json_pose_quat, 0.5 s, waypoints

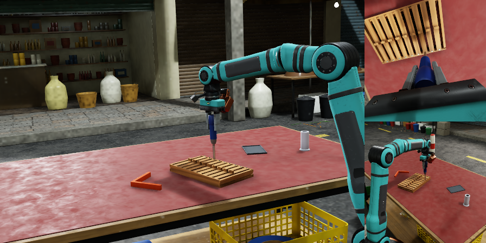R 756 145 174, -1 1 -100, 99 12 0, 35. Base. Camera -666 1140 532, 85 -50 -19, -52 -85 -5
{"arm": {"position": [0.756, 0.145, 0.174], "rotation": [0.004, -0.661, -0.750, -0.001], "gripper": 0.035}, "base": [0.000, 0.000, 0.000]}

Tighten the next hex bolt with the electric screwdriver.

{"arm": {"position": [0.764, 0.146, 0.176], "rotation": [0.017, -0.662, -0.750, 0.015], "gripper": 0.025}}
